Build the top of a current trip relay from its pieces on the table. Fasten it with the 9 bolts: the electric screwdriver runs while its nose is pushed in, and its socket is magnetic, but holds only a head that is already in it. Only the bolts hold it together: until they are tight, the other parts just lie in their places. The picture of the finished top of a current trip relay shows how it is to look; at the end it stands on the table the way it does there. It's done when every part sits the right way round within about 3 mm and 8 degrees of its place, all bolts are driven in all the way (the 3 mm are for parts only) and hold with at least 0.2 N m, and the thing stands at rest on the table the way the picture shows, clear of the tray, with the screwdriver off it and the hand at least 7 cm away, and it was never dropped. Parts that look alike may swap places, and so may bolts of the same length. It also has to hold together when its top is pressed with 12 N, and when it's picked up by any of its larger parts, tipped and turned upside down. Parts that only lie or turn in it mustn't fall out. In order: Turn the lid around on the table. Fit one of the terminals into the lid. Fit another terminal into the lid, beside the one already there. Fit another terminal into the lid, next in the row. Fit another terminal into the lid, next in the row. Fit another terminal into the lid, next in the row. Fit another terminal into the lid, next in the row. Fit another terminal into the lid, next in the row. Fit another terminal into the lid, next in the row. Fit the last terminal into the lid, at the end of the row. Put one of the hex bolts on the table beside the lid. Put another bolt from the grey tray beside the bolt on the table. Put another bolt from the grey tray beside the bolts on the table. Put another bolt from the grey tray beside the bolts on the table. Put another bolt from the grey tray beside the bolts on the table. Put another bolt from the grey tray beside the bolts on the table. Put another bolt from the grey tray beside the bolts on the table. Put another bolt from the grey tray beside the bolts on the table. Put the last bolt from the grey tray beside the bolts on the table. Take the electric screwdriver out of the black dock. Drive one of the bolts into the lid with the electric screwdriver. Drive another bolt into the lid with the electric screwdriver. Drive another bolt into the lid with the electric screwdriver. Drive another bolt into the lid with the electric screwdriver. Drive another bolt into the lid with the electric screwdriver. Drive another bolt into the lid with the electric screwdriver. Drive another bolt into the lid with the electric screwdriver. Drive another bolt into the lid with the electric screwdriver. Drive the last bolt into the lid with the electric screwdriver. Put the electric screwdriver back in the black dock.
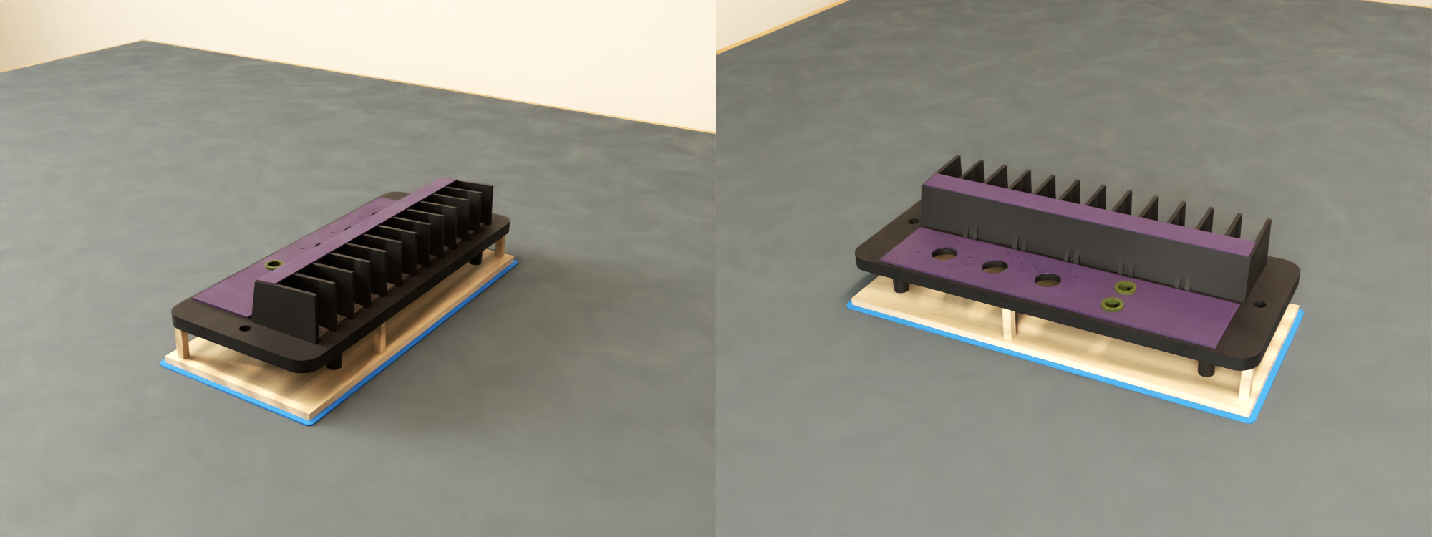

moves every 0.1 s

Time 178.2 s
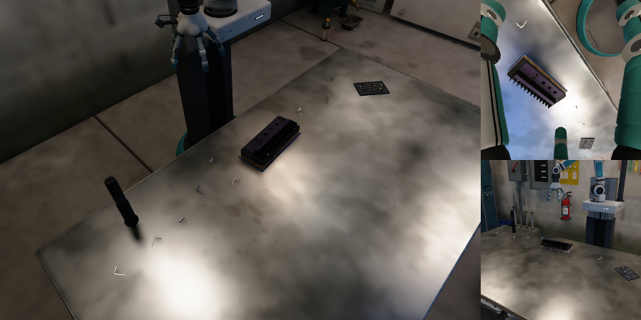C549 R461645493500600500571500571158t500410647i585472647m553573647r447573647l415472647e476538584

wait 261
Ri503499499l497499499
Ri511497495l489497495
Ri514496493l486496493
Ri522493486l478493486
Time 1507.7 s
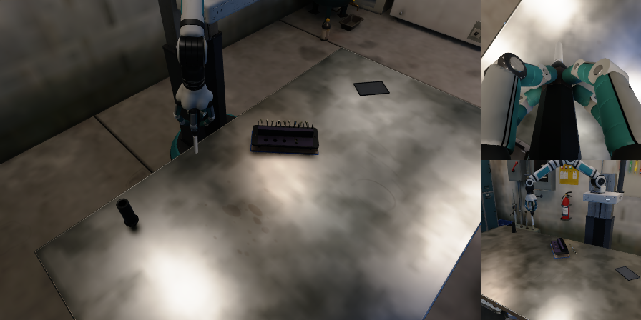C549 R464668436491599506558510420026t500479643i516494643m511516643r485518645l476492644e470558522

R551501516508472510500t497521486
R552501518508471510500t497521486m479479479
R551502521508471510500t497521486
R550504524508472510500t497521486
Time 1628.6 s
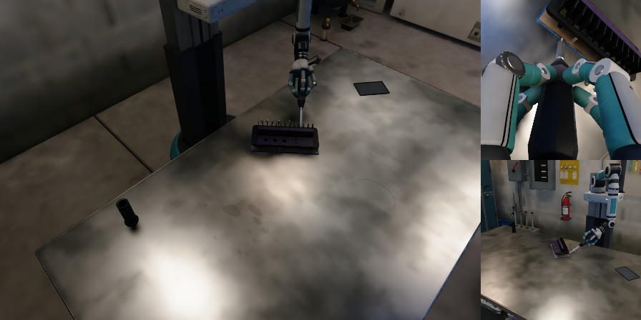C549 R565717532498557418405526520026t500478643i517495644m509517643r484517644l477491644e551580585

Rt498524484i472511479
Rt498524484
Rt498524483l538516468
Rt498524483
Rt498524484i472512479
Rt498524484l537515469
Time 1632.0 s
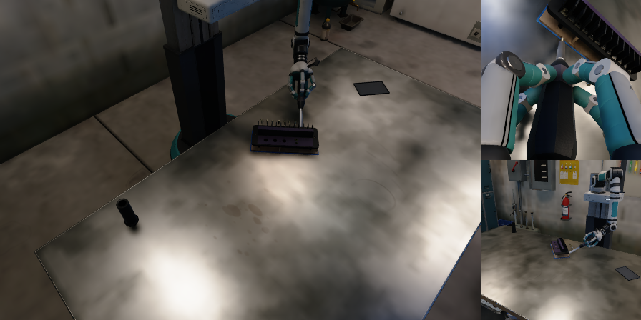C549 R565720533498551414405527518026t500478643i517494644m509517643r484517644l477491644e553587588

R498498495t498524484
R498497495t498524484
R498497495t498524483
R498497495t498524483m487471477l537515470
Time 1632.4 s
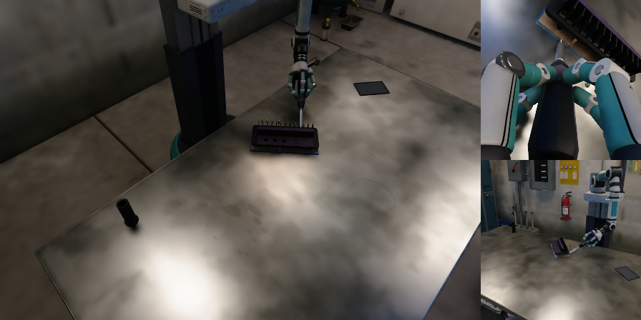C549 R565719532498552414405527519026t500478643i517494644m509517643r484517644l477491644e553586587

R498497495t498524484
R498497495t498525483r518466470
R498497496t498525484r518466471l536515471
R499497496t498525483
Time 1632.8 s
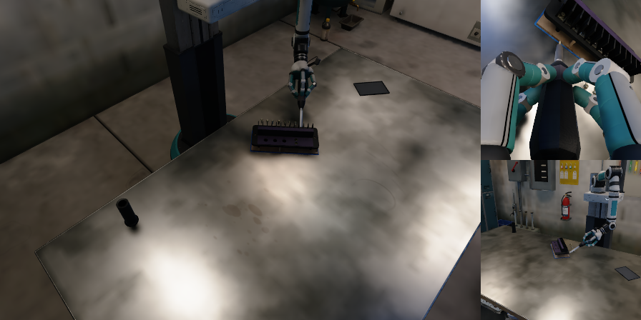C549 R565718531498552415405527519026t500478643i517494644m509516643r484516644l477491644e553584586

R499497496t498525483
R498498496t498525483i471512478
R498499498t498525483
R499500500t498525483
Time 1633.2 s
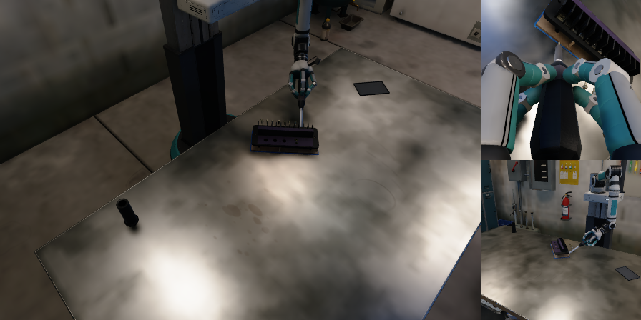C549 R565717531498552415405527519026t500478643i517494644m509516643r484516644l477491644e552584586

R499501503t498525483
R498500506t498525483
R499496509501500500500t498525483r518466470
R499492511503500500500t498525483l537515470
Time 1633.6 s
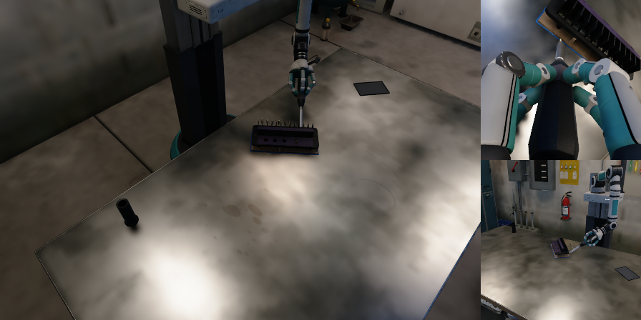C549 R565717534498553415405526519026t500478643i517494644m509516643r484516644l477491644e553583588

R499492512503500499500t498525483
R499495510502500499500t498525483
R499497508501500500500t498525483
R499498506t498525483
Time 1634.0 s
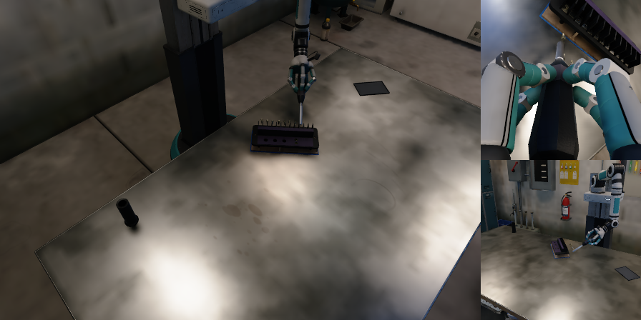C549 R565716538498555417406526520026t500478643i517494644m509516643r484516644l477491644e552580591

Rt498525483
Rt498525483
Rt498525483
Rt498525483i471512477
Rt498525482
Rt498525482
Rt498525482
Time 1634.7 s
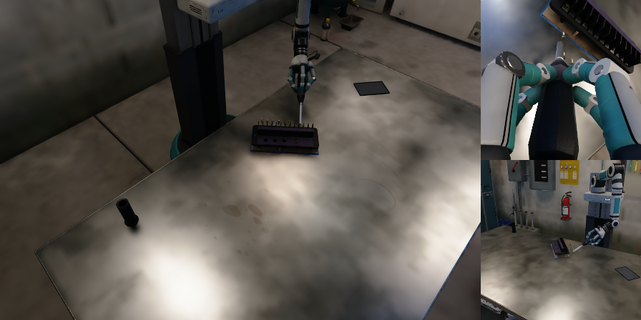C549 R565716539498555417405526520026t500478643i517494644m509516643r484516644l477491644e552580592

Rt498525483
Rt498525483
Rt498525483m486472477
Rt498525483
Rt498525483
Rt498525483l536515471
Rt498525483
Rt498525482r518466470
Rt498525483l537515470
Rt498525483
Rt498525482
Rt498525483l536515471
Rt498525483
Rt498525482
Rt498525482l537515470
Rt498525482
Rt498525482
Rt498525483l536515471
Rt498525483
Rt498525483
Rt498525482l537515470
Rt498525482
Rt498525482
Rt498525483l536515471
Rt498525483
Rt498525483
Rt498525482l537515470
Rt498525482
Rt498525483
Rt498525483l536515471
Rt498525483
Rt498525483
Rt498525483
Rt498525483
Rt498525483
Rt498525483r518466471
R499499501t498525483
R498500507498500500500t498525483
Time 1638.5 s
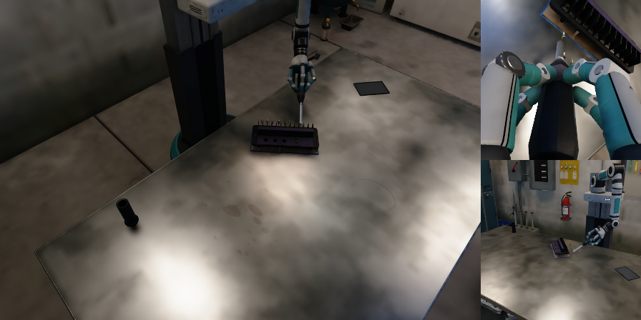C549 R565716539498555417405526520026t500478643i517494644m509517643r484517644l477491644e552580592

R498502516495501500500t498525483
R497506530490501500500t498525482l537515470
R496511541485501501500t498525482
R495516541484501501500t498525483i471512477
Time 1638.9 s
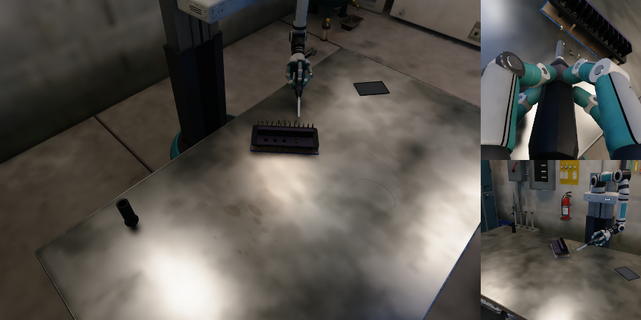C549 R564719552496541409406528516026t500478643i517494644m509517643r484517644l477491644e554590605

R494518533486501501500t498525483l536515471
R495516518491501500500t498525483
R497512505496501500500t498525483
R499507498t498525483
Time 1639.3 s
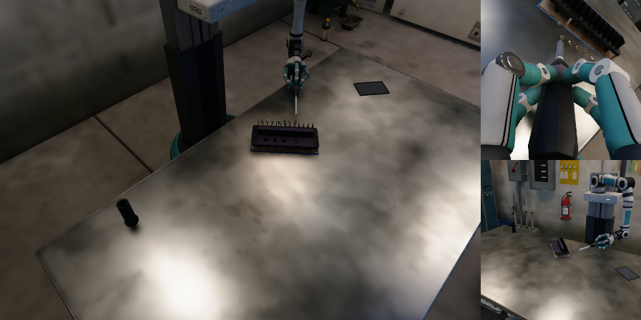C549 R562726559495530405406530515026t500478643i517495644m508517643r484517644l477491644e554605616

R499504497500500500500t498525483
Rt498525483
Rt498525483
Rt498525483m487472478
Rt498525483
Rt498525483
Rt498525483
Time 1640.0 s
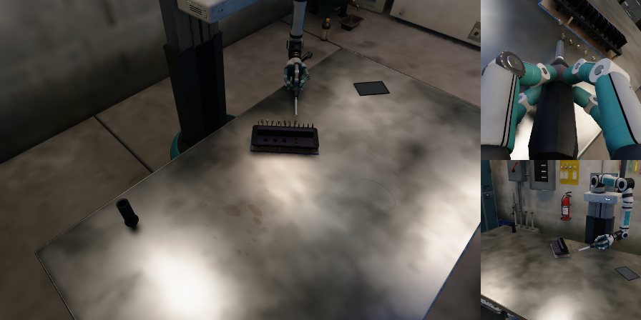C549 R562727558495530405406530514026t500478643i517495644m508517643r484517644l477491644e554607615

Rt498525483
Rt498525483
Rt498525483r518466470
Rt498525483
Rt498525483
Rt498525483
Rt498525483
Rt498525483
Rt498525483
Rt498525483i471511477
Rt498525483
Rt498525483
Rt498525483
Rt498525483
Rt498525483
Rt498525483
Rt498525483
Rt498525483
Rt498525483
Rt498525483
Rt498525483
Rt498525483
Rt498525483
Rt498525483
Rt498525483
Rt498525483
Rt498525483
Rt498525483
Rt498525483m488472478
R498498498t498525483
R498498495t498525483
R498498491t498525483
R498498487501501500500t498525483
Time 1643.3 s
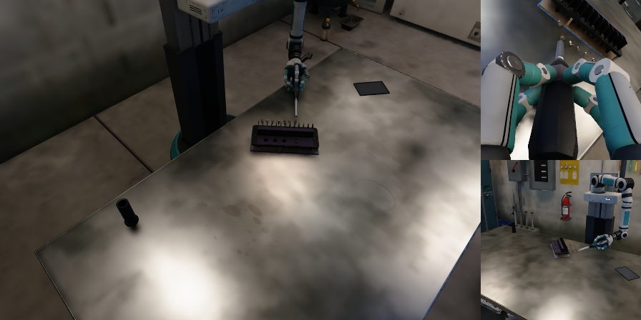C549 R562726556495530405406530514026t500478643i517494644m509517643r484517644l477491644e554606614

R497498486t498525483
R498499488t498525483
R498499491t498525483
R498498491t498525483
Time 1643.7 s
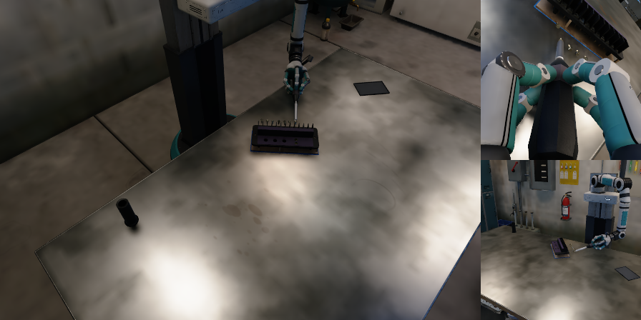C549 R562727551494531405406529516026t500478643i517494644m509517643r484517644l477491644e555606609

R497498489t498525483
R498499488t498525483
R498499488t498525483
R498499489t498525483
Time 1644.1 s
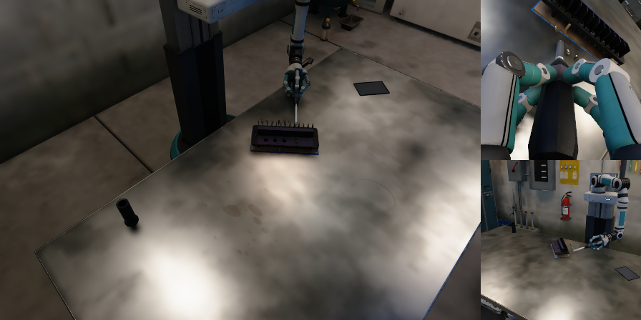C549 R562727546494531405406529516026t500478643i517494644m509517643r484517644l477491644e556606604

R498499489t498525483
R498499489t498525483
R497498489t498525483
R497498489t498525483
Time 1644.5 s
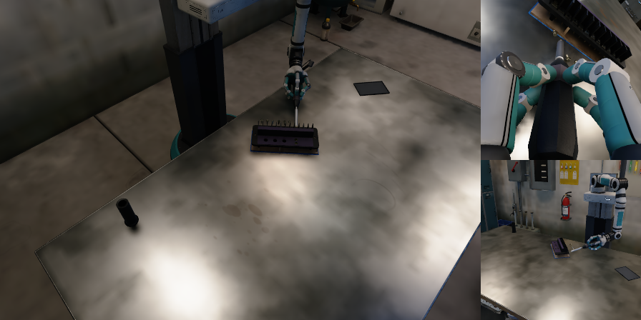C549 R561727541494531405406529515026t500478643i517494644m509517643r484517644l477491644e556606600

R498499491t498525483
R498499493t498525483
R498498495t498525483
R498497497t498525483
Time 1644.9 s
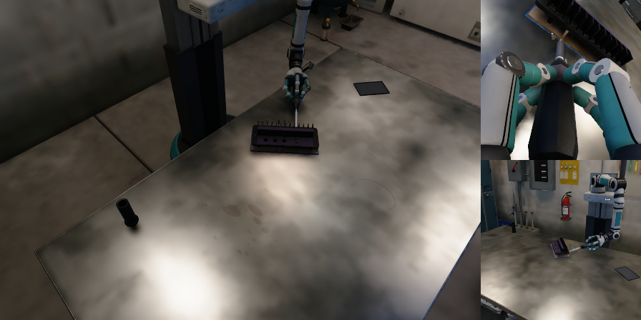C549 R561727538494531405406529515026t500478643i517494644m509517643r484517644l477491644e556606597

R499496500501500500500t498525483
R499493503503500499500t498525483
R500488504507500499500t498525483
R500481503513500499500t498525483
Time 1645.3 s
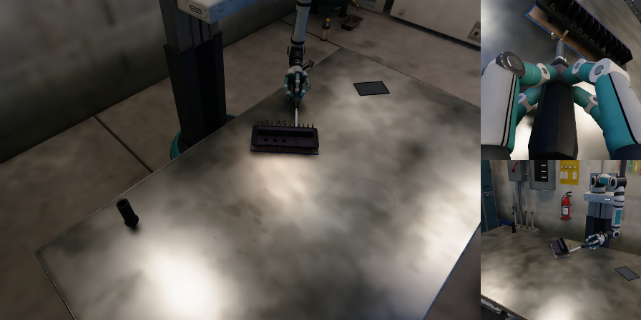C549 R561725538494536407406529517026t500478643i517494644m509517643r484517644l477491644e556601597

R500476501516500498500t498525483
R499478499515500498500t498525483
R498484498511500499500t498525483
R499491498t498525483
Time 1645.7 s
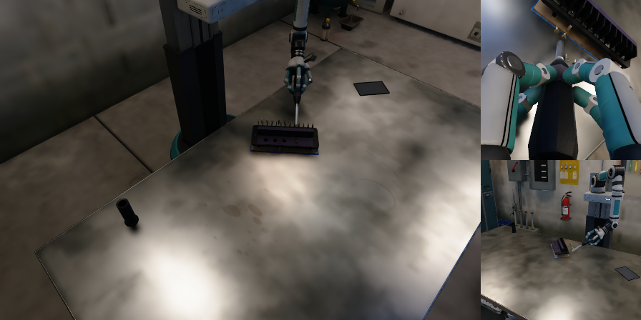C549 R561718539495553415406527522026t500478643i517494644m509517643r484517644l477491644e552582592

Rt498525483
Rt498525483
Rt498525483
Rt498525483
Rt498525483
Rt498525483
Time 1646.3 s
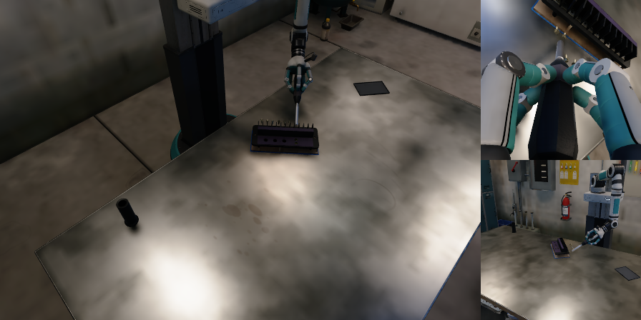C549 R561717538495555417406526523026t500478643i517494644m509517643r484517644l477491644e552581591

Rt498525483
Rt498525483
Rt498525483
Rt498525483r519466470
Rt498525483
Rt498525483
Rt498525483
Rt498525483
Rt498525483
Rt498525483
Rt498525483
Rt498525483
Rt498525483
Rt498525483
Rt498525483
Rt498525483
Rt498525483
Rt498525483
Rt498525483
Rt498525483
Rt498525483
Rt498525483
Rt498525483
Rt498525483
Rt498525483
Rt498525483
Rt498525483
Rt498525483
Rt498525483
Rt497525483
Rt497525483
Rt497525483
Rt497525483
Rt497525483m488472479
R499498499t497525483
R499498496501501500500t497525483
R499497493t497525483
R499496490501502500500t497525483
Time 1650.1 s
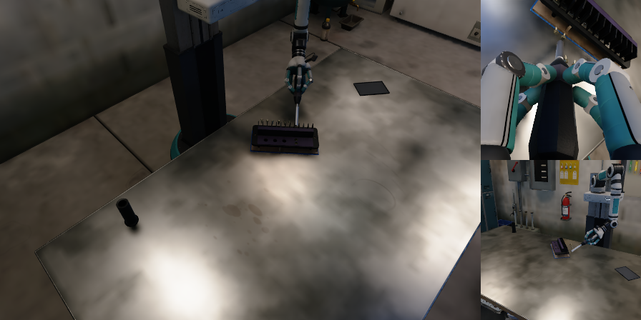C549 R561717537494556417406526524026t500478643i517494644m509517643r484517644l477491644e552581590

R499497490501501500500t497525483
R499498492t497525483
R498499494t497525483
R498499496t497525483
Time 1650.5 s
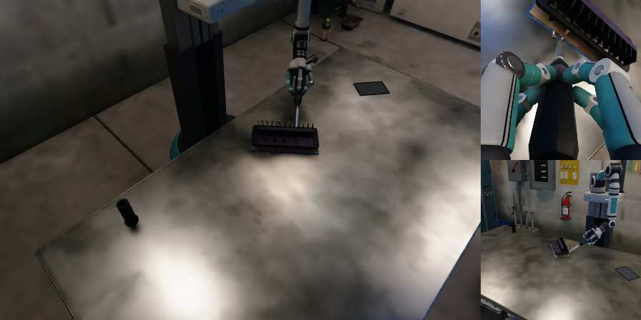C549 R561716533493557418407525525026t500478643i517494644m509517643r484517644l477491644e551580586

R498498498t497525483
R498498499t497525483
Rt497525483
Rt497525483
Rt497525483
Rt497525483r518465470
Rt497525483
R498499500t497525483
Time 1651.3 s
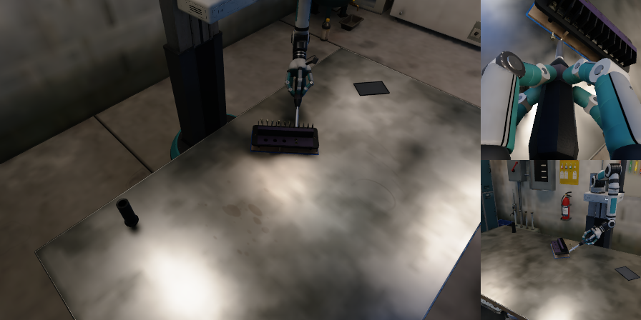C549 R561716532494556418407525525026t500478643i517494644m509517643r484517644l477491644e551580586

R498499499t497525483
R498500499t497525483
R499500498t497525483
R499500498t497525483
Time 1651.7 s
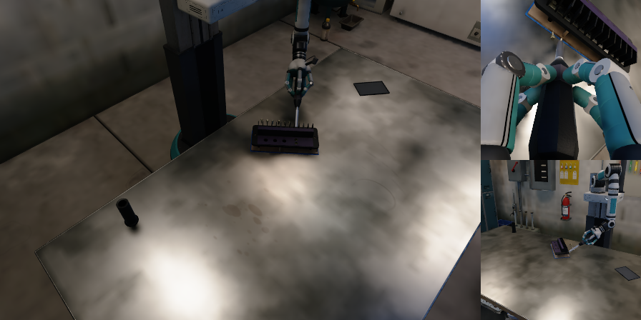C549 R561717532494557418407525525026t500478643i517494644m509517643r484517644l477491644e551580585

Rt497525483
Rt497525483
R498499498t497525483
Rt497525483
Rt497525483
Rt497525483l536515472
R499500498t497525483
Rt497525483
Rt497525483l536515471
R498499498t497525483
Rt497525483
Rt497525483
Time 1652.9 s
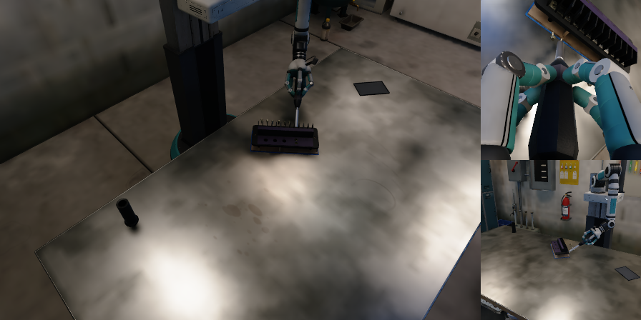C549 R561717532494557418407525525026t500478643i517494644m509517643r484517644l477491644e551580585

Rt497525483
Rt497525483
Rt497525483
Rt497525483
Rt497525483
Rt497525483
Rt497525483
Rt497525483
Rt497525483
R498499499500501499500t497525483
R499499499t497525483
R499500500t497525483
